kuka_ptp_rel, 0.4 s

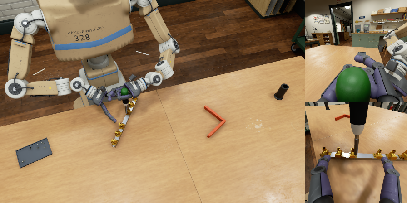R joints 45 33 -85 116 3 -41 143, 407 0 50, 59 66 -47, 75 -67 0, 126, tips 0 -75 146, 0 74 147. L joints 39 19 -39 90 -43 13 129, 444 -45 191, 17 -99 0, -98 -17 2, 0, tips 0 4 140, 0 19 68. Torso joints 427. Base. Camera 1150 -151 1131, -54 24 -81, 40 92 1

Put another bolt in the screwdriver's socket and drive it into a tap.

L: PTP_REL {A1 -0.25, A2 -0.04, A3 -0.23, A4 -0.67, A5 0.15, A6 0.48, A7 -0.72}
